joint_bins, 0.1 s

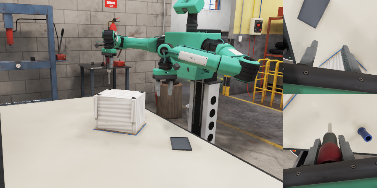R joints 92 69 -80 119 -84 99 43, 482 -349 318, 1 1 -100, 12 -99 -1, 36. L joints 75 56 -68 111 85 -102 125, 539 291 263, 0 1 -100, 95 -31 0, 50. Torso joints 656. Base. Camera 1371 1210 559, -58 -78 -24, -80 60 2

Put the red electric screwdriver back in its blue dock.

128 140 127 131 127 126 128 62 128 128 128 128 128 129 128 115 129 128 128 128
